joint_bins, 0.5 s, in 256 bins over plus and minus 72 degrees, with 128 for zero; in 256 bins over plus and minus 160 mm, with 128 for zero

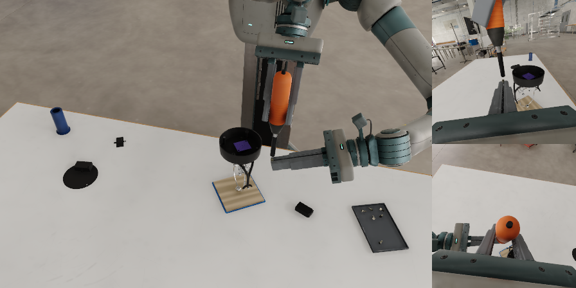R joints 112 6 -95 98 -104 86 -86, 649 90 1129, 57 0 -82, 0 -100 0, 36. L joints 47 47 -49 99 -60 48 -59, 637 102 980, 17 -95 -27, -98 -18 0, 2. Torso joints 689. Base. Camera 1274 125 1626, -71 -19 -68, -26 97 -1

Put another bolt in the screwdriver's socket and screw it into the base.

128 128 128 128 128 128 128 53 128 128 128 128 128 128 128 11 128 128 128 128
